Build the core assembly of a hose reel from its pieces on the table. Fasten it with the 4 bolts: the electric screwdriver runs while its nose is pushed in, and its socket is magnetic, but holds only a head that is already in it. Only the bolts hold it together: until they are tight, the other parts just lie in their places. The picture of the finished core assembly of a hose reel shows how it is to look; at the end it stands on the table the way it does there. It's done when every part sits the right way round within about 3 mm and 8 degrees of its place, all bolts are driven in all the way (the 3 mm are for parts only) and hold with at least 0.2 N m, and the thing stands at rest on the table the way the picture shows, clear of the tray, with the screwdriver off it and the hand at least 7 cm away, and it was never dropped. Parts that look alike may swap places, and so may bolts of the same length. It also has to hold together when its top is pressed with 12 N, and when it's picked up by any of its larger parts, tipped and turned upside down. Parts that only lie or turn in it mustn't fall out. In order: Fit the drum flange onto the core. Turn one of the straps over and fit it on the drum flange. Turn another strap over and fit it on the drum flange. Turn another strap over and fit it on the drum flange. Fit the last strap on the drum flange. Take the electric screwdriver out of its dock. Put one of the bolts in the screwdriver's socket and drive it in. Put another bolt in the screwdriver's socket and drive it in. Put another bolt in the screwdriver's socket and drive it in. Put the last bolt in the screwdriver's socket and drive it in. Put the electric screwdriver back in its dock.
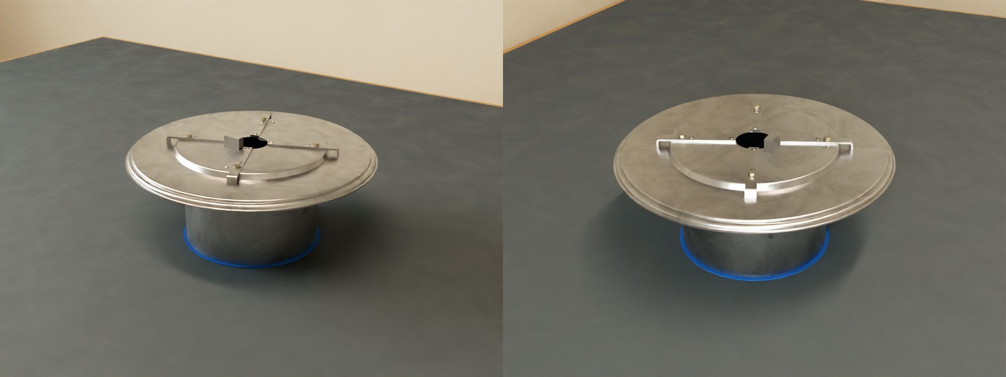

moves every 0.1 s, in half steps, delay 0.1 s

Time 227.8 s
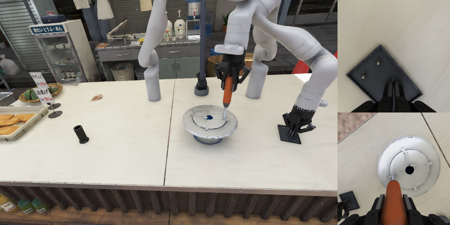C536 R553573395499600501422498562031e505480456 L631635388501600500547499412002e577505417

hold
hold
hold
hold
hold
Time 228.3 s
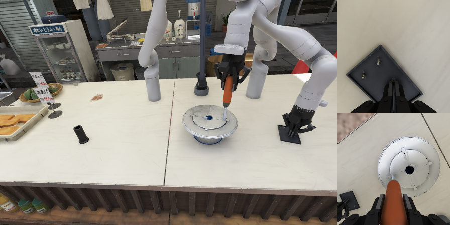C536 R553573395499600501422498562031e505480456 L631635388501600500547499412002e577505417

hold
hold
hold
hold
hold
